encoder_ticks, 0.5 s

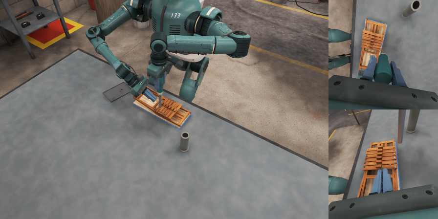R joints 72 21 -93 94 -73 37 -45, 400 117 836, -14 77 -62, 98 17 -1, 2. L joints 115 44 -101 102 -71 93 -33, 446 193 1021, -1 0 -100, 100 1 -1, 34. Torso joints 336. Base. Camera 1038 621 1704, -53 -37 -76, -57 82 0
2862,2291,986,3112,1217,2474,1532,2,3356,2548,899,3206,1235,3106,1669,34,336,0,0,2048

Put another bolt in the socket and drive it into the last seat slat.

2670,2238,1273,2817,1521,2671,1066,0,3355,2406,926,3031,1259,3139,1643,0,336,0,0,2048
